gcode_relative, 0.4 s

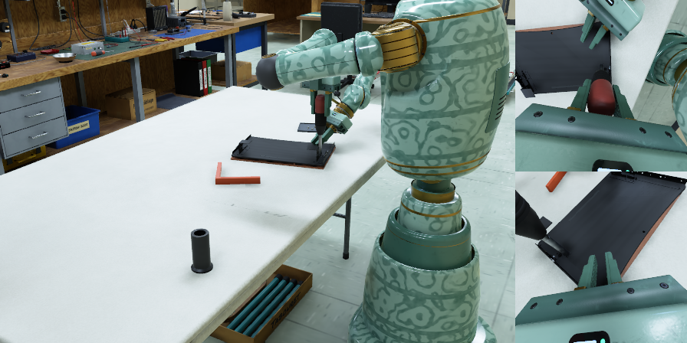R 406 -58 30, 39 67 -64, 86 -50 0, 17. L 366 10 161, 0 0 -100, -100 9 0, 36. Base. Camera -322 1530 648, 48 -79 -38, -86 -51 -2

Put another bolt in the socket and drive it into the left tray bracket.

T1 G91 G1 X0.2 Y0.2 Z0.5
T2 G91 G1 X-0.1 Y0.2 Z15.1 A0.0 B0.0 C0.0 S26.5
